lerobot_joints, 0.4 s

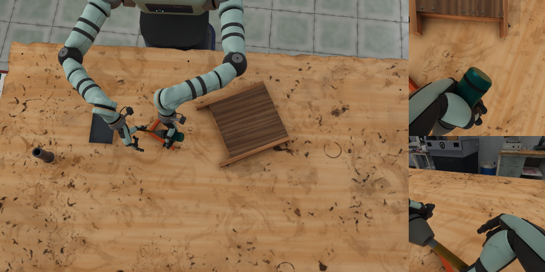R joints 94 50 -50 77 101 -74 88, 711 -72 116, -14 65 -74, 96 -8 -25, 54, tips 13 -6 104, 13 84 105, 5 36 62. L joints 112 36 -66 72 -145 98 8, 744 27 150, 90 -25 -37, 30 -27 91, 0, tips 12 -45 98, 18 -39 102, 4 -30 97. Torso joints 84. Base. Camera 1037 172 1466, -25 -1 -97, -4 100 1
{"right_j1.pos": 93.6, "right_j2.pos": 50.0, "right_j3.pos": -49.6, "right_j4.pos": 77.2, "right_j5.pos": 101.0, "right_j6.pos": -74.3, "right_j7.pos": 87.9, "right_grip.pos": 66, "right_thumb_x.pos": 12.9, "right_thumb_y.pos": -5.9, "right_thumb_z.pos": 104.1, "right_index_x.pos": 13.0, "right_index_y.pos": 83.9, "right_index_z.pos": 105.0, "right_middle_x.pos": 5.2, "right_middle_y.pos": 36.5, "right_middle_z.pos": 62.0, "left_j1.pos": 111.8, "left_j2.pos": 35.9, "left_j3.pos": -66.1, "left_j4.pos": 71.9, "left_j5.pos": -145.0, "left_j6.pos": 97.7, "left_j7.pos": 8.5, "left_grip.pos": 0, "left_thumb_x.pos": 12.2, "left_thumb_y.pos": -45.0, "left_thumb_z.pos": 98.3, "left_index_x.pos": 18.4, "left_index_y.pos": -39.3, "left_index_z.pos": 101.7, "left_middle_x.pos": 4.1, "left_middle_y.pos": -30.2, "left_middle_z.pos": 97.2, "t1.pos": 84.0, "forward.pos": 0.0, "left.pos": 0.0, "turn_left.pos": 0.0}

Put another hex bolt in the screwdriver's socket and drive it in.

{"right_j1.pos": 94.2, "right_j2.pos": 47.7, "right_j3.pos": -49.4, "right_j4.pos": 72.3, "right_j5.pos": 101.0, "right_j6.pos": -73.9, "right_j7.pos": 84.7, "right_grip.pos": 65, "right_thumb_x.pos": 12.7, "right_thumb_y.pos": -4.3, "right_thumb_z.pos": 103.9, "right_index_x.pos": 13.2, "right_index_y.pos": 83.5, "right_index_z.pos": 104.9, "right_middle_x.pos": 5.2, "right_middle_y.pos": 36.5, "right_middle_z.pos": 62.1, "left_j1.pos": 111.9, "left_j2.pos": 36.0, "left_j3.pos": -66.0, "left_j4.pos": 71.9, "left_j5.pos": -144.6, "left_j6.pos": 97.9, "left_j7.pos": 8.2, "left_grip.pos": 0, "left_thumb_x.pos": 18.3, "left_thumb_y.pos": -54.0, "left_thumb_z.pos": 94.3, "left_index_x.pos": 16.1, "left_index_y.pos": -28.8, "left_index_z.pos": 96.2, "left_middle_x.pos": 3.6, "left_middle_y.pos": -28.0, "left_middle_z.pos": 95.9, "t1.pos": 84.2, "forward.pos": 0.0, "left.pos": 0.0, "turn_left.pos": 0.0}
